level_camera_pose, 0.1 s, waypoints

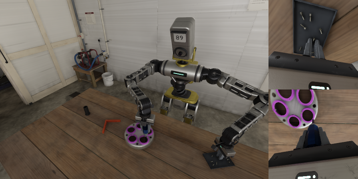R 26 674 577, 0 100 0, 94 0 -33, 33. L 481 838 478, 0 100 0, -8 0 100, 10. Base. Camera 854, -4 54 84, 100 7 0
R507668394500600500594500467033 L620709370500600500492500600010 B500500500

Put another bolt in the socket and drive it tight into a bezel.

R507668394500600500595500468023 L620710370500600500492500600010
